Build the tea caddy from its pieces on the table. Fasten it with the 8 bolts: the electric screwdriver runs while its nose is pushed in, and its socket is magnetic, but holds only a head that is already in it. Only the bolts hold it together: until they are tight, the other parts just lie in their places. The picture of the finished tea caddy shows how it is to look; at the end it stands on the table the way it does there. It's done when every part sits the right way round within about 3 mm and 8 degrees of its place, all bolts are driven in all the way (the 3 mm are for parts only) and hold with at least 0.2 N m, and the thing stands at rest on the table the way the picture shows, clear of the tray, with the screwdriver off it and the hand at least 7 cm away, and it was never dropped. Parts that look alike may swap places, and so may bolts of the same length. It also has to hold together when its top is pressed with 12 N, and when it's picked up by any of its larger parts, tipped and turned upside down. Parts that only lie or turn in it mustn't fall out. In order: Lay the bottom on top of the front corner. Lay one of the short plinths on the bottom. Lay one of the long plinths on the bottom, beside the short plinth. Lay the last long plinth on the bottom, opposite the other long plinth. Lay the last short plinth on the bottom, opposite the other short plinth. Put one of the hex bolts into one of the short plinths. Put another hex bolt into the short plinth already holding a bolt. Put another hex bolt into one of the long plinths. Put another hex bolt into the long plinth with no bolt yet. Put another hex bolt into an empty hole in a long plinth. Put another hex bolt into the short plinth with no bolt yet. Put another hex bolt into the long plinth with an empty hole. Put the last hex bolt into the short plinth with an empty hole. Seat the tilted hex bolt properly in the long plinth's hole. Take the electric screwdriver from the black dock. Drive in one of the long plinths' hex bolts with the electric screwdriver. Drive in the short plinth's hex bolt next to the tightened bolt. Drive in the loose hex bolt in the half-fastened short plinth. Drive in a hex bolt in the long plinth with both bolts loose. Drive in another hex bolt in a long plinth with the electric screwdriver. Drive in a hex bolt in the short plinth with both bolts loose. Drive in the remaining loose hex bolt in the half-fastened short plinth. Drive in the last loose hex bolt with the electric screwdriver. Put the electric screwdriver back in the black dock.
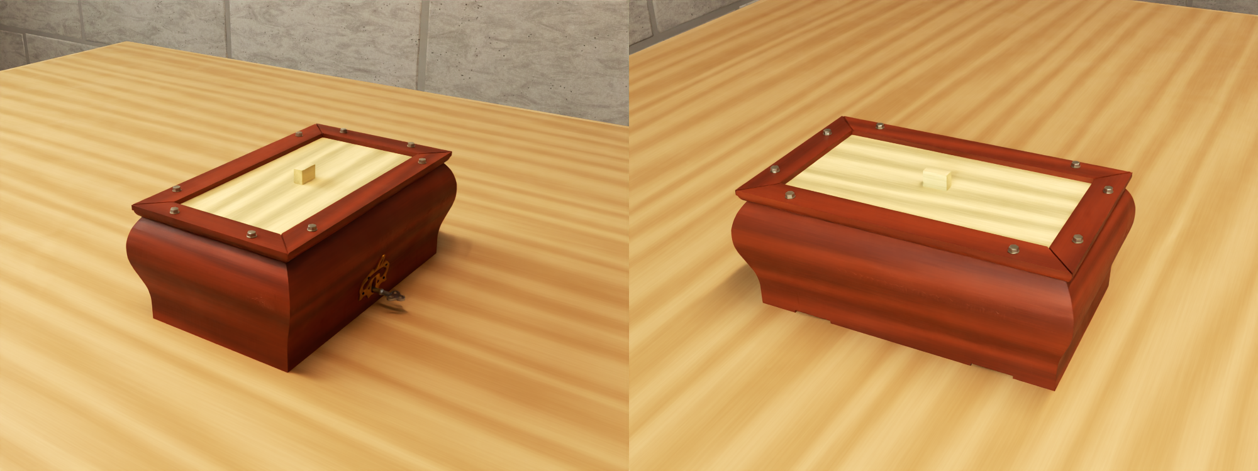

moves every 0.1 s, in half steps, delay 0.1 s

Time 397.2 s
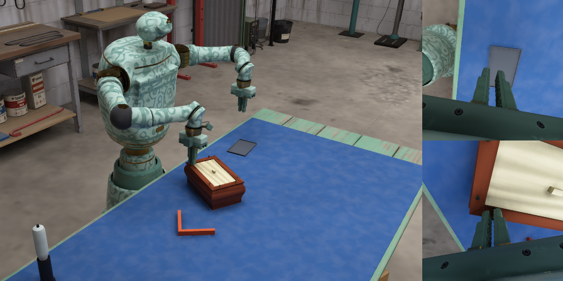C527 R487747677496600491583498444006e423685652 L542733784501600500584499445010e536683856

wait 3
R500496500
R500494500
R500490500
R500488500501500499500
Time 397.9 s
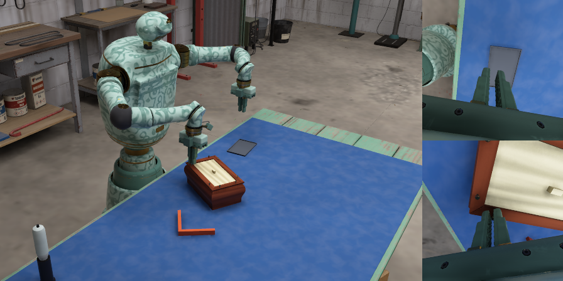C527 R487747677496600491583498444006e423684652 L542733784501600500584499445010e536683856

R500490500506500497500
R499496499511500494500
R497498500513500493500
R497498500508500494500
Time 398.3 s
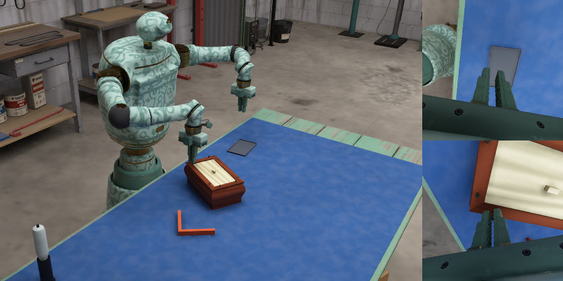C527 R487745677499600495583498444006e421684651 L543733784501600500584499445010e536683856

R500498500
R500498500501500499500
hold
hold
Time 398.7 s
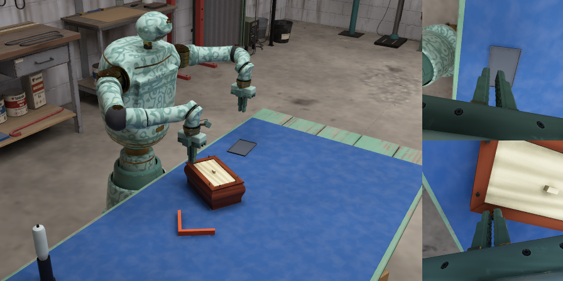C527 R487745677501600499583498444006e419685650 L543733784501600500584499445010e536683856

hold
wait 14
R499500501
R499502501
R499504501
